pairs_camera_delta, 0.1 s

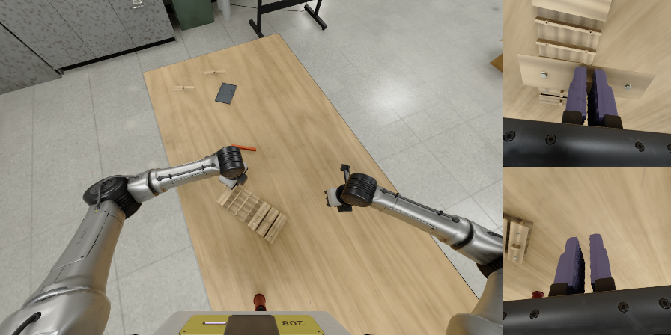R 301 126 663, 0 36 93, 100 0 0, 10. L -61 48 684, 0 37 93, 57 -76 30, 7. Base. Head 0 69. Camera 1612, 0 -37 -93

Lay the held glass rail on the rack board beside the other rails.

R: position x=+0 y=+0 z=+0 | L: position x=+11 y=+23 z=+11 rotation rx=+0.0 ry=+0.1 rz=+0.3 grip=-7 | base forward=+0 left=+0 turn_left=+0.0
